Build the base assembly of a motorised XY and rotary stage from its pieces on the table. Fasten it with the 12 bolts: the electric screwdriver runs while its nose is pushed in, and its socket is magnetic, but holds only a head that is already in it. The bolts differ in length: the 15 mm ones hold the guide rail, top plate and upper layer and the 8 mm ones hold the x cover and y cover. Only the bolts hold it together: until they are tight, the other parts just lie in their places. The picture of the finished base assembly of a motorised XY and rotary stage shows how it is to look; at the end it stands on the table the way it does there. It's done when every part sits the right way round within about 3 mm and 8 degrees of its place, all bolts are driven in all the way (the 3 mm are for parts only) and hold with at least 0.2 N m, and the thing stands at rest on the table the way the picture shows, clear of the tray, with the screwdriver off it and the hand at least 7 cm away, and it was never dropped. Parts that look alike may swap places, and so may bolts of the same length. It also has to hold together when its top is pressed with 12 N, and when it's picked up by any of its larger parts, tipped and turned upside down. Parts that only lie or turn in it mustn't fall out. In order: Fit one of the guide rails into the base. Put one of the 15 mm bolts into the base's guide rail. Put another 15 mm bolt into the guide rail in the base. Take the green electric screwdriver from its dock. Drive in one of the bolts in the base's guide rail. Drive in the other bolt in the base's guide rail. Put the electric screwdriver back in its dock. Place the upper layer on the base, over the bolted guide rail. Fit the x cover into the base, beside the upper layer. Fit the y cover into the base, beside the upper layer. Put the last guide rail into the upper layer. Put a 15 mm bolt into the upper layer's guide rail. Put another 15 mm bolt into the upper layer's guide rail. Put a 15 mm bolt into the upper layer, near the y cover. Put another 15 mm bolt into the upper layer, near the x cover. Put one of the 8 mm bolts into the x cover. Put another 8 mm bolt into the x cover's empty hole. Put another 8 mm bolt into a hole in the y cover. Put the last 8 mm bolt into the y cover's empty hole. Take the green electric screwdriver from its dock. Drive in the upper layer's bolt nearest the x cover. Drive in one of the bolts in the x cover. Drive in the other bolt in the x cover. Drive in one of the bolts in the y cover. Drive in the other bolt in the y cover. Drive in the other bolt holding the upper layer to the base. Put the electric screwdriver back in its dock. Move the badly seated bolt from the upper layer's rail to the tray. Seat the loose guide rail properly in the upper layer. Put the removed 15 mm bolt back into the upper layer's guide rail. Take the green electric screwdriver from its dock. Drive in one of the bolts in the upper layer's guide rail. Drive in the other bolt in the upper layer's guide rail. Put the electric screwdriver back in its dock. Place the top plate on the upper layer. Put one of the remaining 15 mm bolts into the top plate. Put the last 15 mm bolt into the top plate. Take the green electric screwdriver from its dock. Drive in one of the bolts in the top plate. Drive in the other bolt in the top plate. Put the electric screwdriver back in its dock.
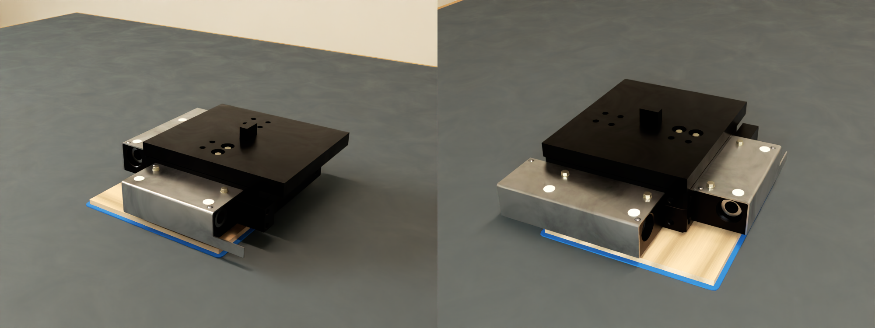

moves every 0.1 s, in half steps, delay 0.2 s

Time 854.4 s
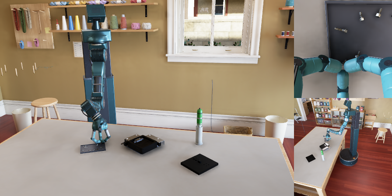C518 R424694636500600500405500531005t500489637i509505637m490506637e411653705

Rt500504497i495497496m505497496
Rt500505496i493496494m507496494
Rm507496495
R500496500
R500494500
R501490498
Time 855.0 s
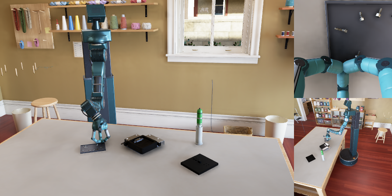C518 R424694636500600500405500531000t500492637i507504637m493504637e411653705

R501488496
R501488496
R501490496
R501494498
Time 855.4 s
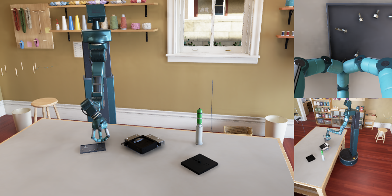C518 R424691636500600500405500531000t500492637i507504637m493504637e411652705

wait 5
Ri493496495
Rt500502497i496498496m504498496
Rt500497499i501501498m499501498
Rt500494500i505503499m495503499
Rt500494500m495503500
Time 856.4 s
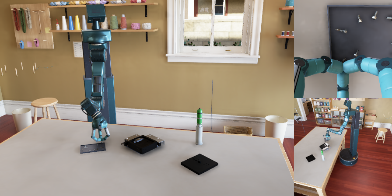C518 R425690635500600500405500531000t500492636i507504637m493504637e411652704

hold
Rt500498500
Ri501501500
Rt500498500i502501500m498501500
R500498500
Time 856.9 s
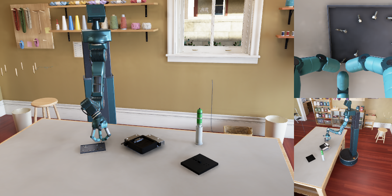C518 R425690635500600500405500531012t500485636i512507636m487507636e411652704

R501496498t500498500i503501500m497501500
R503494490t500493500i507504500m493504500
R505494485
hold
hold
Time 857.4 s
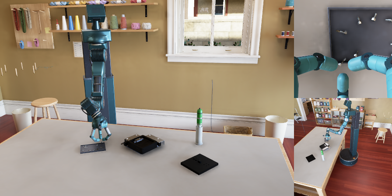C518 R425690634500600500405500531023t500480636i517510636m483510636e411652703

R500500500
hold
hold
hold
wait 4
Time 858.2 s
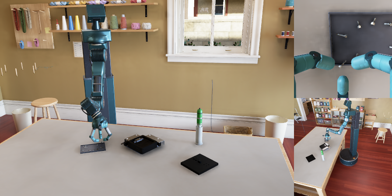C518 R425689633500600500405500531030t500477636i520512636m480512636e411651702

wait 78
R500500500500498500500
R500494500500490500500
R501488498500478500500t500501500
R501490496502460501500i499499500m501499500
R501496492501446503500t500502500i498499500m502499500
R506498475493438502500t500502499i497498498m503498498
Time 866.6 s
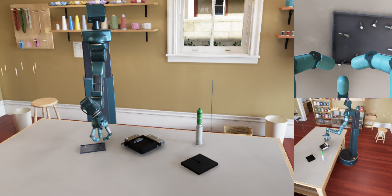C518 R425688633500600500402500520030t500477636i520512636m480512636e411650700

R513498454485436499500t500505498i494497497m506496497
R517500436479438501500t500507496i491495494m510494494
R517502430473440506500t500506497i492496496m508496496
R514504433472440510500t500505498i494496497m506496497
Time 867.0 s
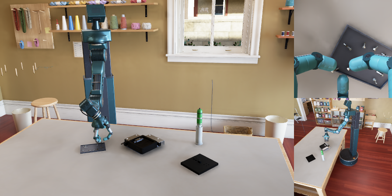C518 R427688626500600493403498477020t500481635i516509634m484509634e411645692

R511504440472440514500t500495504i505503505m495503505
R509504448475440517500t500495504
R504504455477440520500t500496503
R502502461478440522500i502501502
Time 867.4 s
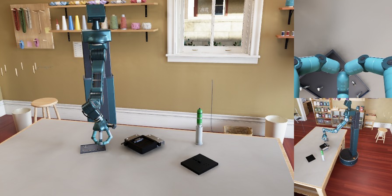C518 R429689613499597474421484441013t500483635i512507634m488507634e414638683

R502500467479438525500
R500500473483438526500
R499500479488440525500
R499500483489440526500
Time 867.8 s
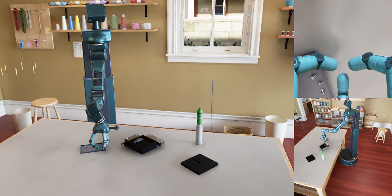C518 R430689604498592460457463418020t500481636i516509637m484509636e417634679

R500498487491440527500
R500496494493438527500
R498496499495438528500
R498496506499440529500
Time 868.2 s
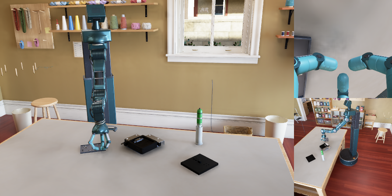C518 R429689601501588453502453412020t500481636i516509637m484509636e420632678

R495496509503440530500
R498496514507440530500
R496496520510440528500
R496494526512440527500
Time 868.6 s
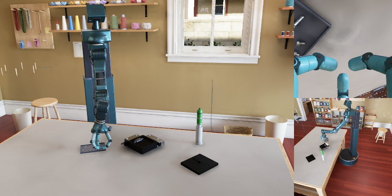C518 R429688602503589454549459423020t500481636i516509637m484509636e423633680

R493496534516440528500
R493498540519442527500
R495498547522442524500
R496498558525440519500
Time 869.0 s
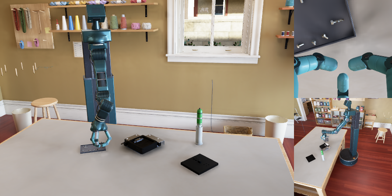C518 R427687608503593465583478449020t500481636i516509637m484509636e426636683

R497500562527440513500
R498502556525440508500
R498504546520438504500
R498502525510436501500
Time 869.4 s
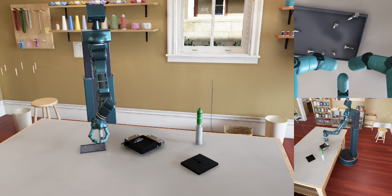C518 R426687620503598482599494485020t500481636i516509637m484509636e426642689

R498502506503434499500
R499500496499432497500
R500500494498432499500
R500498494498432499500
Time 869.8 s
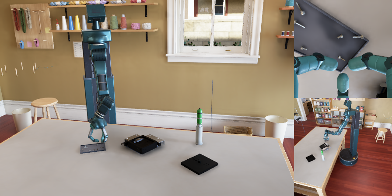C518 R426687624508599491595495530020t500481636i516509637m484509636e424647696

R500500494499432497500
R500500494499432497500
R499500496497434497500
R499504496497438497500
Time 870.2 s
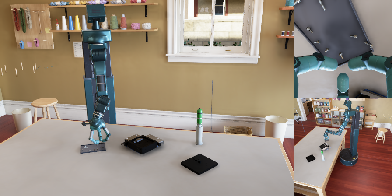C518 R427687623512599496570494571020t500481636i516509637m484509636e421649700

R499508496496444499500
R501520496498460499500
R501530498500478500500
R500524500
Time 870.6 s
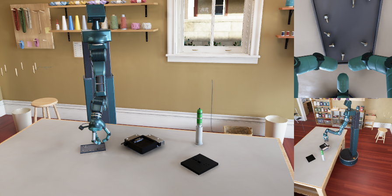C518 R427688622514599500534495594020t500481636i516509637m484509636e418650701

hold
hold
hold
hold
hold
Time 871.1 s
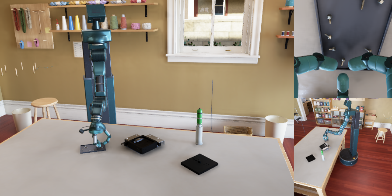C518 R427692622514599501529495596020t500481636i516509637m484509636e417651702

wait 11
R500502500t500504500i496498500m503498500
R500506500t500502500i498499499m502499499
R500510500t500504498i495497497m505497497
R500512500t500503498i496497497m504497497
R499512502
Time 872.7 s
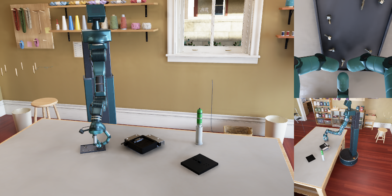C518 R427693622514599501529495596015t500484636i514508636m486508636e417651702

R499512502
R500510500t500501500i499499500m501499500
R501506498t500501500
Rt500501500i499499500m501499500
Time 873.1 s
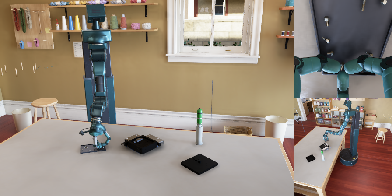C518 R427695622514599501529495596007t500487634i510506634m490506634e417651703

R500500500t500502500
Rt500499502i503502503m498501503
Ri503502503
R500502500
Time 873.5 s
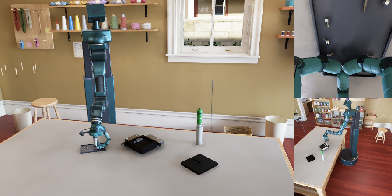C518 R427696622514599501529495596005t500488634i509505634m491505634e417651703

hold
R500502500
R500502500
hold
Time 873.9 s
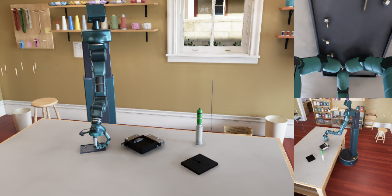C518 R427696622514599501529495596010t500487636i512507637m489506636e417651703

R500504500t500501500i499500500
Rt500505500i495497500m504498500
hold
Rt500505500i496497500m504498501
Rt500499500i500500499m503498501
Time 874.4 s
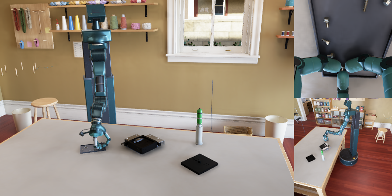C518 R427696622514599501529495596007t500488636i510506637m490506636e417651703

R500506500m503498501
Rt500502499i497498498m501500500
Rt500505497i494496496m502499498
hold
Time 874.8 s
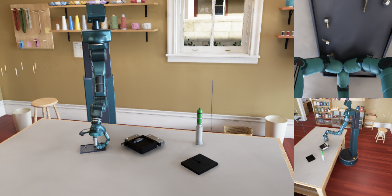C518 R427696622515599500529495596002t500490637i509505637m494503635e417651703

Rt500504498
Ri495497497
hold
hold
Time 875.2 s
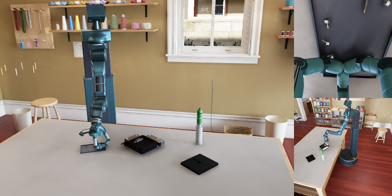C518 R427696622514599500529495596001t500491636i508505636m494503634e417651703

hold
R502502501
R502498501
R502492501i495497497
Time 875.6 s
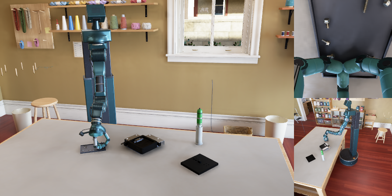C518 R427696622514599500529495596000t500491636i508505636m494504634e417651703

R500488500
R500490500
R498494499
hold
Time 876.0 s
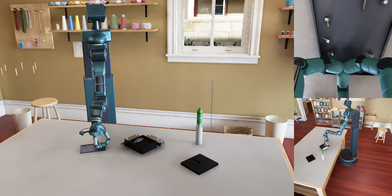C518 R427695622514599501529495596000t500491637i508504637m494504635e417651703

hold
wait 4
R502494501499500502500i495498496
R502486501498500506500i495498496
R502486501498500514500i495498496
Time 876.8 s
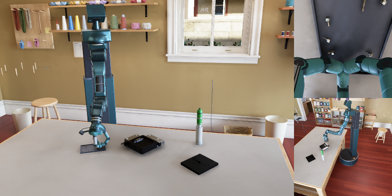C518 R427694622514599501529495596000t500491637i508504637m494504635e417651703

R504494501497500522500i495498496
R506502500495502528500i495498496
R504506499496502532500i495498496
R504508501496502532500i495498496
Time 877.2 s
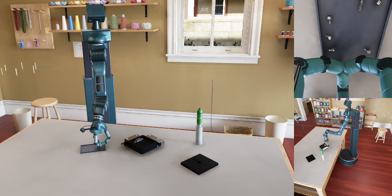C518 R427692622506600499529499596000t500491637i508504637m494504635e419651703

R504506501494500530500i495498496
R504506501496500524500i495498496
R502504501496500518500i495498496
R502504501499502510500i495498496
